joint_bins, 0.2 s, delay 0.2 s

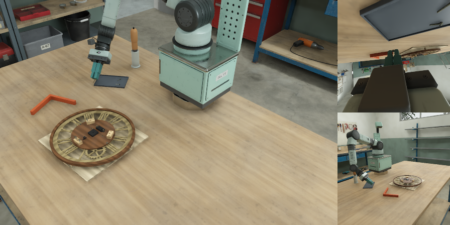R joints 87 65 14 104 52 42 23, 256 -385 52, 65 36 -67, -48 88 0, 6. Camera 889 697 791, -57 -54 -62, -70 71 2

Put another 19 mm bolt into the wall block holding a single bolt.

94 113 119 136 125 109 151 0
